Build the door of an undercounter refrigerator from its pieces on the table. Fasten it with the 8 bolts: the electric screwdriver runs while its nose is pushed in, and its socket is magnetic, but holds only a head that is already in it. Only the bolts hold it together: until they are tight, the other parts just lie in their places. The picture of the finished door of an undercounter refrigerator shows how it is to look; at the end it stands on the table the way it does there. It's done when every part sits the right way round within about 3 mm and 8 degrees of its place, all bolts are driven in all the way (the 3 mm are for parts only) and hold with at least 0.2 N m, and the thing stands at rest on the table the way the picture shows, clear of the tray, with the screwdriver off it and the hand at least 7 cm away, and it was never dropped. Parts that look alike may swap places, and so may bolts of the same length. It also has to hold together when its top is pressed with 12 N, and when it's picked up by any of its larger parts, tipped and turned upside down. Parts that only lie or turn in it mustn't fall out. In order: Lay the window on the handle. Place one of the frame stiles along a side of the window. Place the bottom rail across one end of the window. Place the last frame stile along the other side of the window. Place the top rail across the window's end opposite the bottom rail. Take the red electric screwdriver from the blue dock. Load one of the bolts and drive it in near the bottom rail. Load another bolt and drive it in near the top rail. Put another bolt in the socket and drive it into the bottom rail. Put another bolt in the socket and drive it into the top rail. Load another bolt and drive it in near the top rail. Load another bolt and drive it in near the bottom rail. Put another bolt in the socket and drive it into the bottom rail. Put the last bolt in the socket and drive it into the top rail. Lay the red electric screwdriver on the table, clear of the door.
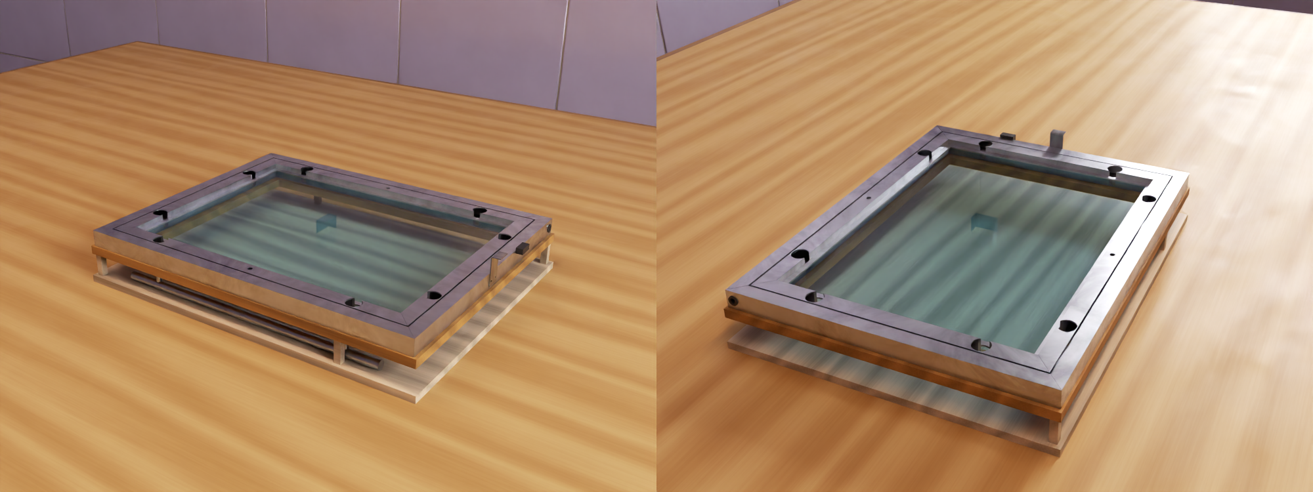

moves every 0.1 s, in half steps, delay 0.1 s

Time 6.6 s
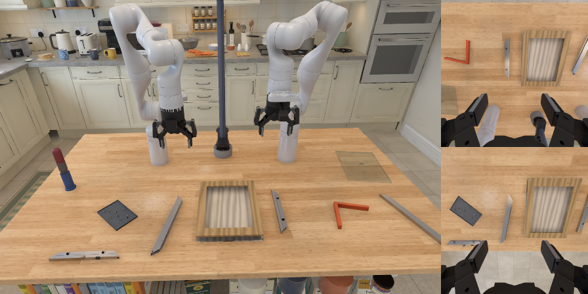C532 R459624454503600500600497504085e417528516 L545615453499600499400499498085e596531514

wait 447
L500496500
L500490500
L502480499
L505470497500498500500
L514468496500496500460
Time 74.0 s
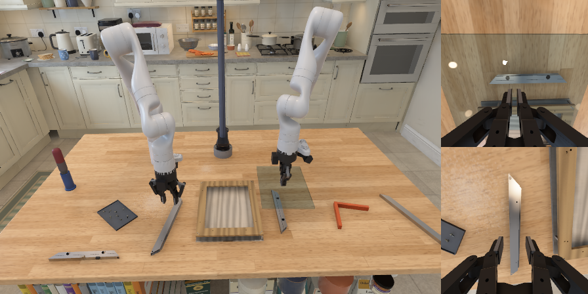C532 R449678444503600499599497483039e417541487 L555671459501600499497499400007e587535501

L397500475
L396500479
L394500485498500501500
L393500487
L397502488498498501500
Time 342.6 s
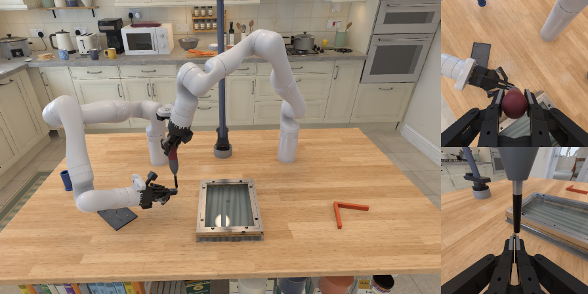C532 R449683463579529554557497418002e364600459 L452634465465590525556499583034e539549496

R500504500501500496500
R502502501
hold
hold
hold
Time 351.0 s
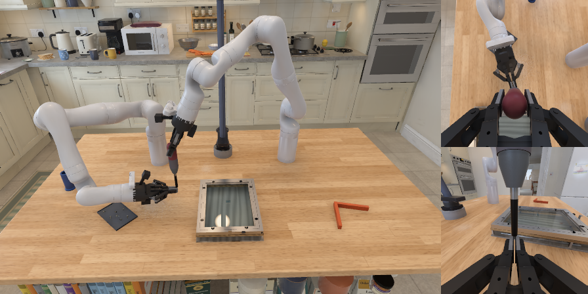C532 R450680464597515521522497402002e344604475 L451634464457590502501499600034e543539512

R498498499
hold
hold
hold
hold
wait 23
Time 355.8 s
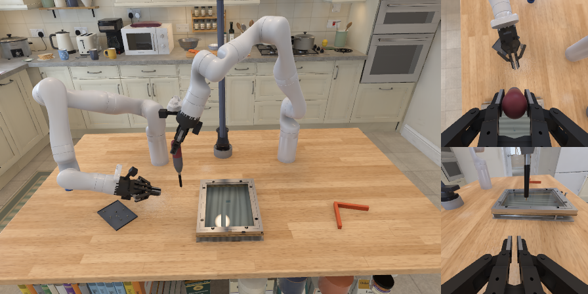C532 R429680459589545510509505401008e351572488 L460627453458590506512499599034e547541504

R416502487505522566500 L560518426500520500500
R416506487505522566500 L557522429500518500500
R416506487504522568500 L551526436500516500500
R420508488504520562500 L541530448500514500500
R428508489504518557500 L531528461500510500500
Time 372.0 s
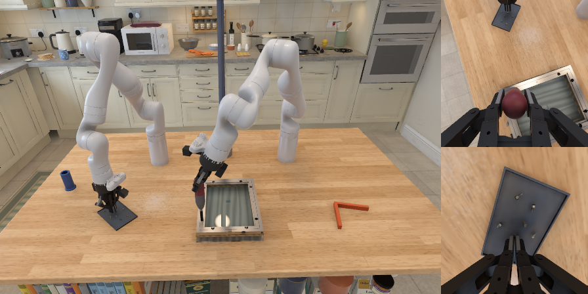C532 R389697453499600497466497406002e401546483 L478648429460590516533498594034e550554481

L502518501
L502518501
L502520501
L500520500
L500522500
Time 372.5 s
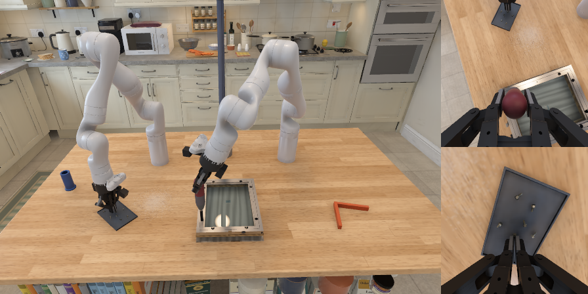C532 R389697453499600497466497406002e401546483 L478649429460590516533498594034e550554481

hold
L502524499
hold
hold
L502524501
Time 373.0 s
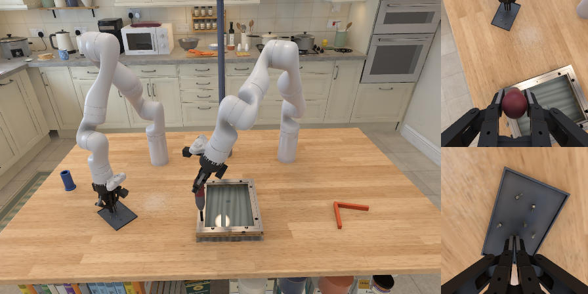C532 R389697453499600497466497406002e401546483 L478649429460590516533498594034e550554481

hold
hold
hold
hold
hold
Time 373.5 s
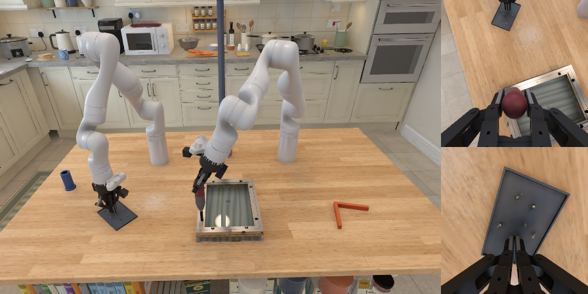C532 R389697453499600497466497406002e401546483 L478649429460590516533498594034e550554481

L502524501
hold
hold
hold
hold
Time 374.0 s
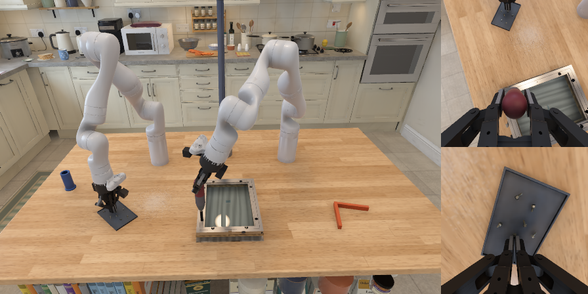C532 R389697453499600497466497406002e401546483 L478649429460590516533498594034e550554481

hold
hold
hold
hold
L502524501
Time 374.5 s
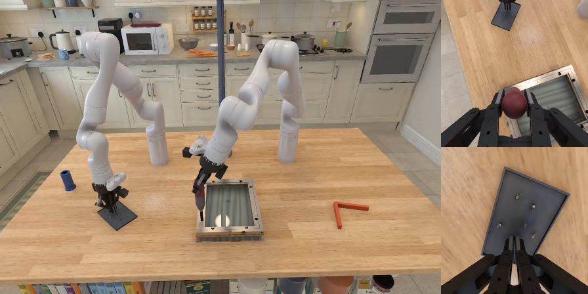C532 R389697453499600497466497406002e401546483 L478649429460590516533498594034e550554481

hold
hold
hold
hold
hold
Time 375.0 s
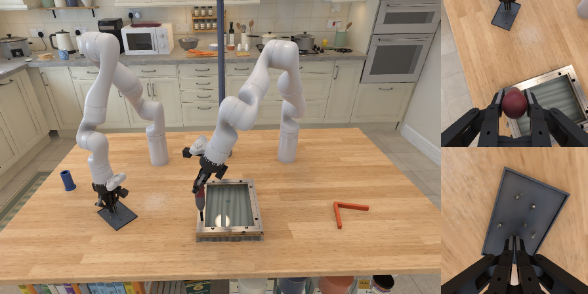C532 R389697453499600497466497406002e401546483 L478649429460590516533498594034e550554481

L500524500
hold
hold
L502524501498502501500
hold
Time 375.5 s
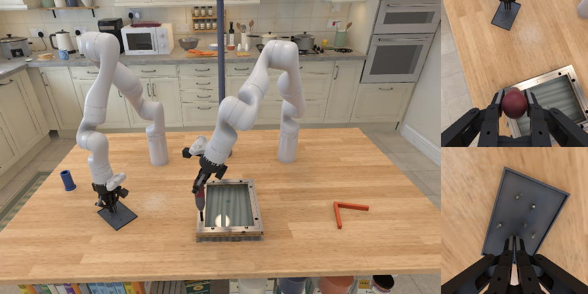C532 R389697453499600497466497406002e401546483 L478649429460590516533498594034e550554481

hold
Le489504501
hold
hold
hold
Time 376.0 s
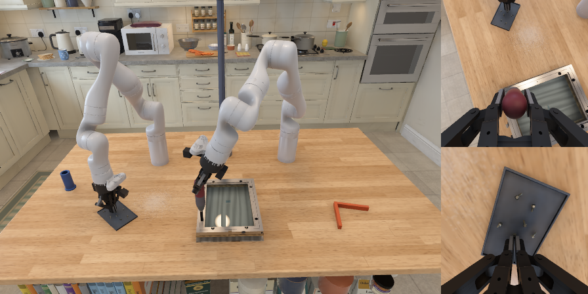C532 R389697453499600497466497406002e401546483 L478649429460590516533498594034e549554482

hold
hold
hold
hold
hold
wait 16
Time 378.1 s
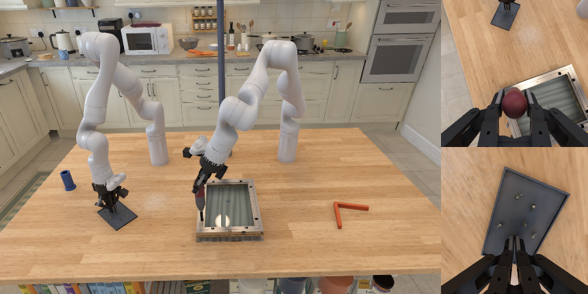C532 R389697453499600497466497406002e401546483 L478649429460590516533498594034e549554482

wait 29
R500496500 L500518500
R500486500 L500508500
R504472499499498498500 L499490502
R510460501500496494500 L499470504
R524456503500494485500 L490454514500502500500
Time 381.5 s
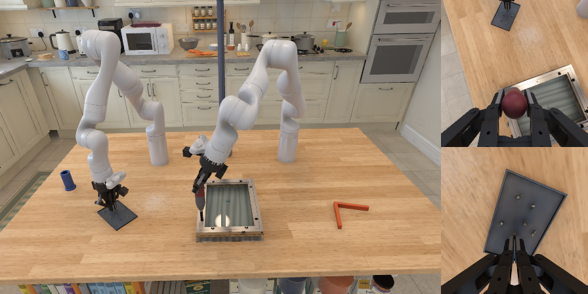C532 R389693453500600497467497406002e401543488 L478648429460590516533498594034e549553483

R539456503501490475500 L480432525500506500500
R558466509501484463500 L466438544502510501500
R572476511499478454500 L466452550500510500500
R586486513500474446500e411528504 L454456563500514500500
R594488514500474439500 L444462575500516500500
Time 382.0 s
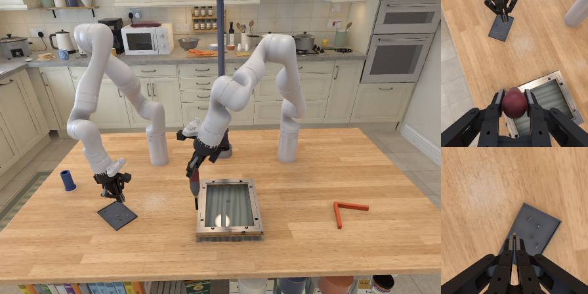C532 R403684455528596500481505402002e386543495 L472634438460590518539499592034e547549489

R598492515500474437500 L440474582500516500500
R597496517501472435500 L440476580500516500500
R597500517501472435500 L446484574500516500500
R597502517500472437500 L453498567502514501500
R595504516500474439500e423632435 L464508552502510501500
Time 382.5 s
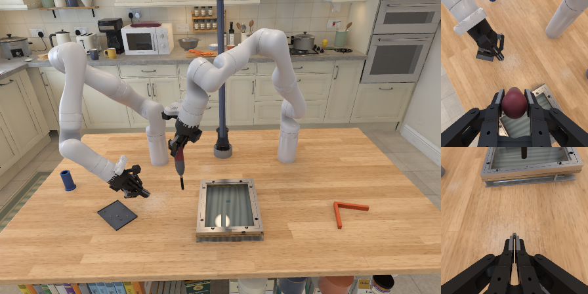C532 R427682460572568513510508401002e361564485 L457629459464590523552499585034e540548497

R592506515500474439500 L472516537500508500500
R581510514501478448500 L483524520500506500500
R567510514500482458500 L493524508
R545510511500488471500 L500516500
R525508508501492484500 L500510500
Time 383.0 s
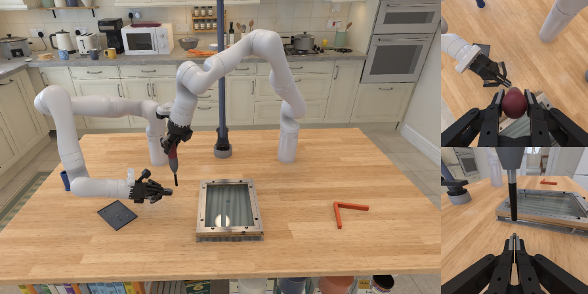C532 R447683463590531529531498405002e351595471 L451634466465590526557499582034e538549497

R512504502500496492500
hold
hold
hold
hold
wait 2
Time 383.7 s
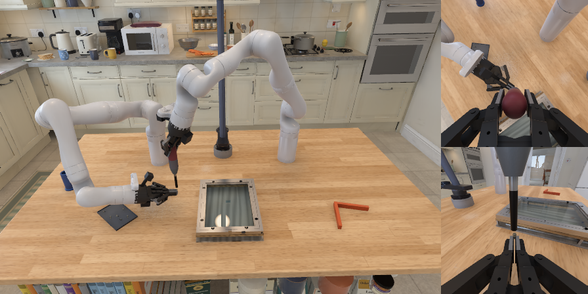C532 R449684464591526532534497406002e351599470 L451635466465590526557499582034e538549497

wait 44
R500500500502500501500
R502498501511500499500
R502496501524502497500
R501494502535502494500
R501494504540502493500
R503492505528502496500
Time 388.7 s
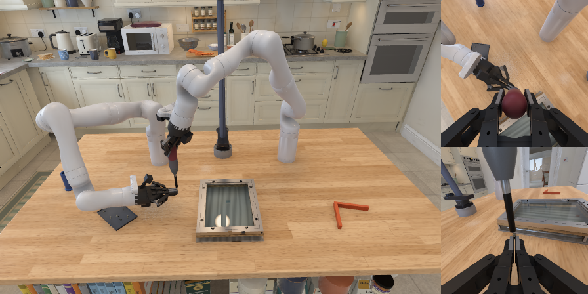C532 R449683464592517535533514407002e352605466 L451635466465590526557499582034e538549497

R502492501515500498500
R500492500504500499500
hold
R499496502
R499496504
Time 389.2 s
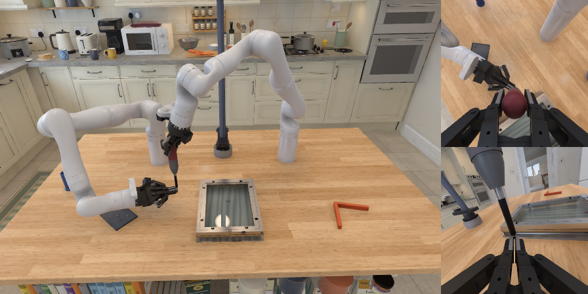C532 R450682464593512536533523408002e353606466 L451635466465590525557499582034e538549497

R499498504492504498500 L500502500500494500500
R499500504487510496500 L500502500500486500500
R499498502485516493500 L501500498500476500500
R501498502487522494500e459500540 L499500498499466498500
R501498502490526497500 L501500498499460498500
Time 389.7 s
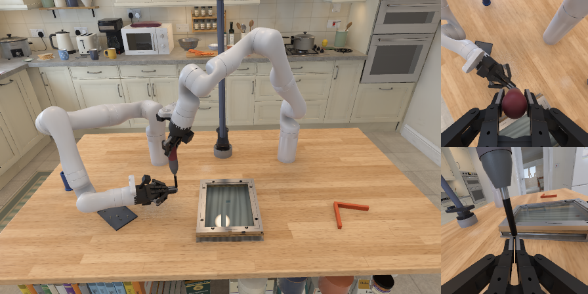C532 R449682465596512527525514404002e346606472 L451635465461590522546498589034e540546501

R499500502496528499500 L498500499498460499500
R499498502498526499500 L501498498498460499500
R499498504498526499500 L498498499499462498500
R499498502498526499500 L500498500498462499500
R499500502498526499500 L500500500498462499500
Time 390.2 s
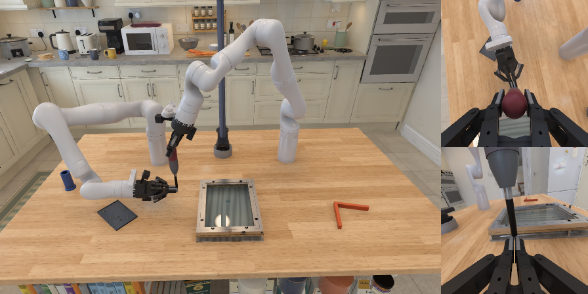C532 R450682466599512502501510400002e334607485 L451635465457590507511498599034e542540511

R499498502498522499500e457526560 L500498500498466499500
R499498502496518501500e456532562 L498498501499474498500
R499500498492504500500 L500498500498494499500
R499500498487490500500 L500498500498516499500
R497500495485480500500 L502500501500528500500
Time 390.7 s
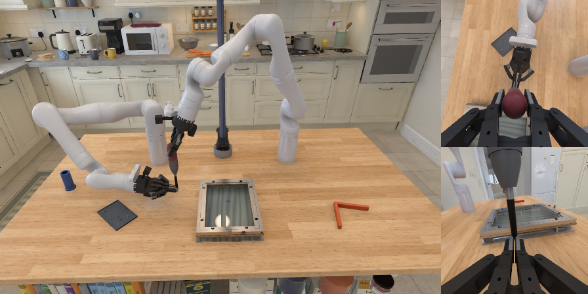C532 R450682466599512489488505401002e328612494 L451635465456590497492499600034e542538516

R501498498487482500500 L502498499502526499500
R501500498493492502500e504502495 L502500499502510501500
R500498500498504501500 L502500499500494500500
R500496500 L500498500
hold
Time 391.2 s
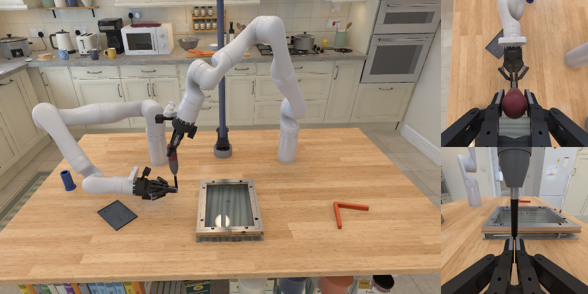C532 R450682465599513495496497400002e328612493 L451635465456590502502499600034e542539514

hold
hold
hold
hold
hold
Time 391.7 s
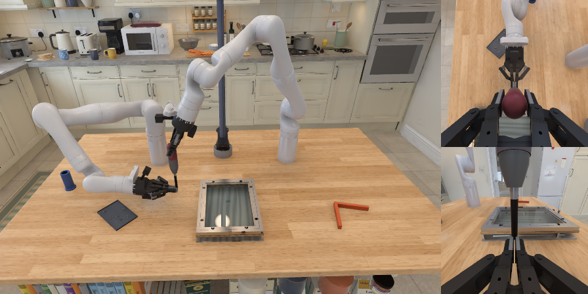C532 R450682465599513495495497400002e328612493 L451635465456590502502499600034e542539514

hold
hold
hold
hold
R500498500499500498500
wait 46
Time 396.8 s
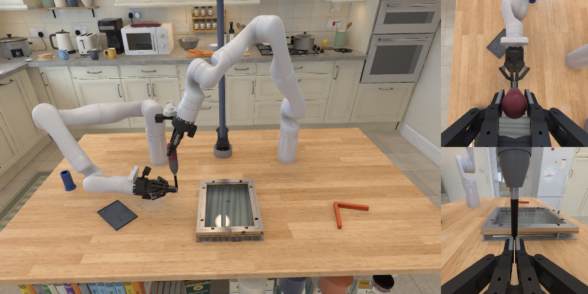C532 R450681465599512495495497400002e328612493 L451635465456590502502499600034e542539514

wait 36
R500500500500500500514
R500500500500500500508 L500498500
L500498500
hold
hold
hold
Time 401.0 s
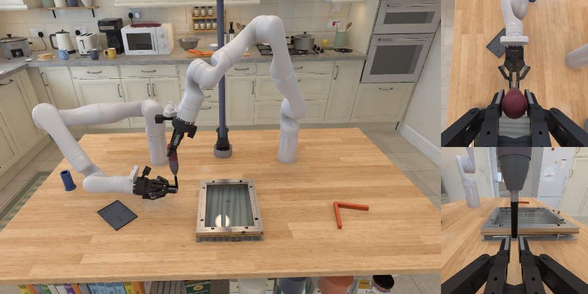C532 R450681465599512495495497400014e328612493 L451635465457590502502499600034e542539514

hold
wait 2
R496500501 L502492501
R487500500 L502484499
R473500498504500501500 L511474499
R463498499509502505495 L524470503500502500500
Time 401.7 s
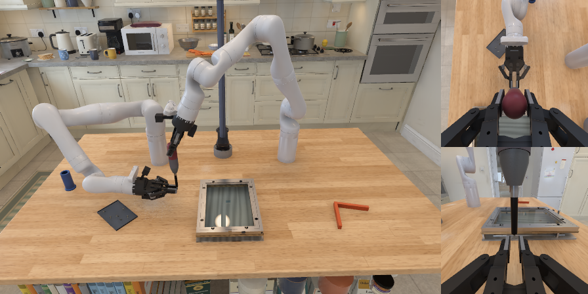C532 R448682465599512495495497400014e328611494 L452633465456590502502499600034e543538514

R455498497518504510500 L544472507500506500500
R451498496527506514500 L562474508500508500500
R452498494538508520500 L583484510500510500500
R456496495547512525500 L596492514500512500500
R459496492549514525500 L600500515502512499500
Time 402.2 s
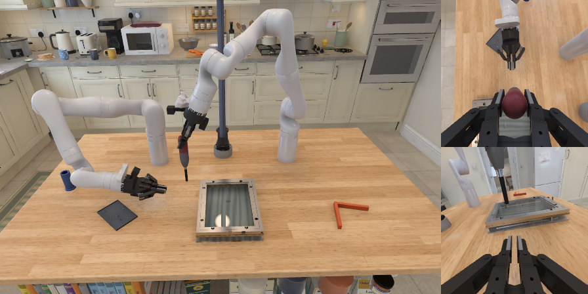C532 R436681464596526494489520403008e334591496 L467628467456590504508500600034e556532519

R461498492549516525500e569400479 L596502514502512499500
R462498493547518525500 L595506512501512498500
R465498492545520524500 L592508513500510500500
R465498492542522525500 L590508513500510500500
R464498493541524525500 L591510511501510498500
